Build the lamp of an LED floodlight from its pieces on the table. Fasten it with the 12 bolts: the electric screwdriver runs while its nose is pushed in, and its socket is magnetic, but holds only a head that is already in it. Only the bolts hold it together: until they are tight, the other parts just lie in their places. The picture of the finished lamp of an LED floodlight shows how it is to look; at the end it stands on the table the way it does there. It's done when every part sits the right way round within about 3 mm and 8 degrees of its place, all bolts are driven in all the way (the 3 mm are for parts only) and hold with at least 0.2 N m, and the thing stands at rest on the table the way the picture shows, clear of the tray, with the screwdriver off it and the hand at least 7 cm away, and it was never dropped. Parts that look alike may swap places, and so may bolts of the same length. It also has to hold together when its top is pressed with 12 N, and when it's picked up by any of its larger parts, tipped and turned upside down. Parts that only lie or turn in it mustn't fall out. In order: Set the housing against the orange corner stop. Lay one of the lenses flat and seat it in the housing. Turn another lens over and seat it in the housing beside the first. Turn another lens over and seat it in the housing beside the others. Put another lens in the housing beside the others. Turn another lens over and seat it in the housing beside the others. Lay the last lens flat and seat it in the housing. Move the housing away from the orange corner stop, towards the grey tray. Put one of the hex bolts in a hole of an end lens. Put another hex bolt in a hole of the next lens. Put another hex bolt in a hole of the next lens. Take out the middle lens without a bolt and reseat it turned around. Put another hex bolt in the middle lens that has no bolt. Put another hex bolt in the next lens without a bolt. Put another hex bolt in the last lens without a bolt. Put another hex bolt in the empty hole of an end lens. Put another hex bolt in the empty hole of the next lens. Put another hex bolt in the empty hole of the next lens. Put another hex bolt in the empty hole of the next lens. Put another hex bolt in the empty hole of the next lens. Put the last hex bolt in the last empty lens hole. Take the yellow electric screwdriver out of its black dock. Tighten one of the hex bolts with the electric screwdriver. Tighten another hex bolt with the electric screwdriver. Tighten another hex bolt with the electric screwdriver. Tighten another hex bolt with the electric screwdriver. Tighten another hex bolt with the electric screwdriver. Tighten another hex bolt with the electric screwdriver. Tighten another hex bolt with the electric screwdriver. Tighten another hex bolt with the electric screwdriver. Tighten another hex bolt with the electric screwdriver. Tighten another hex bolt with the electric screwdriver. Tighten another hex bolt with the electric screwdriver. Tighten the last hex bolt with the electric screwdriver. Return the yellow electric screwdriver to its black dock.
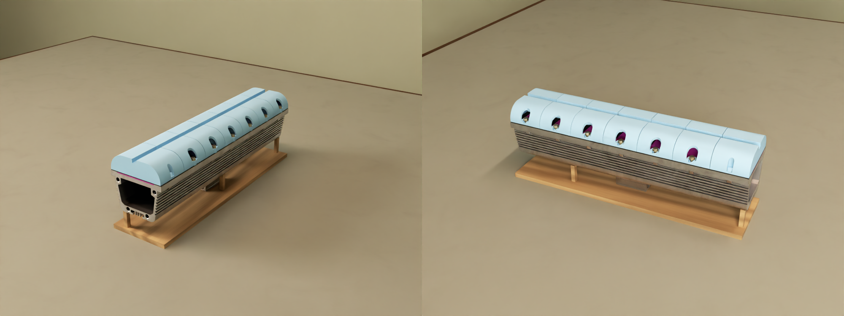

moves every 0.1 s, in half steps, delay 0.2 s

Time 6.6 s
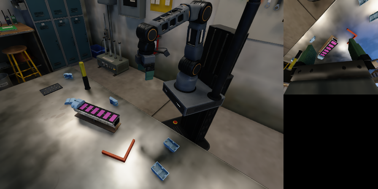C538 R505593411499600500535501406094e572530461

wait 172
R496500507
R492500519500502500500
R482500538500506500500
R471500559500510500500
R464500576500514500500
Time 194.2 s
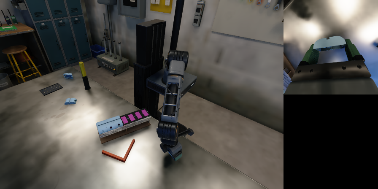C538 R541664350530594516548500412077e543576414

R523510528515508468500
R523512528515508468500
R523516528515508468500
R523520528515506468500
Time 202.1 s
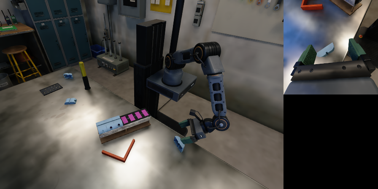C538 R555659370418557504505501600094e579566421

R500514482500462500500
R500516484500466500500
R501522486500470500500
R501530490500480500500
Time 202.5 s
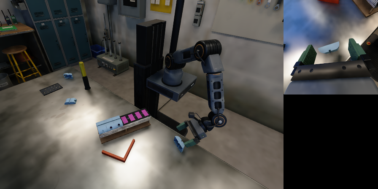C538 R555662366420557481477500597094e580564422

R500542496500490500500
R500542498
R500536500
R500524500
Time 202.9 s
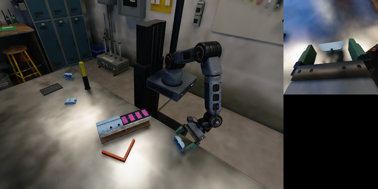C538 R555670365423557471464500593094e580569419

R500510500
hold
hold
hold
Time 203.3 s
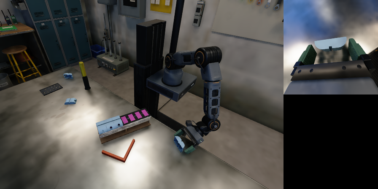C538 R555674364423557471464500593094e581571418

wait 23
R498500500
R496500500500502500500
R496500502
hold
R498500500
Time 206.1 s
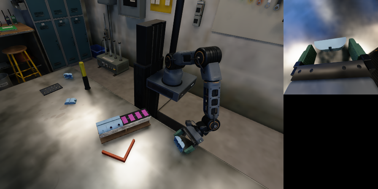C538 R554674365423557471465500594094e580571418

R498500500500500500466
R500500500
hold
hold
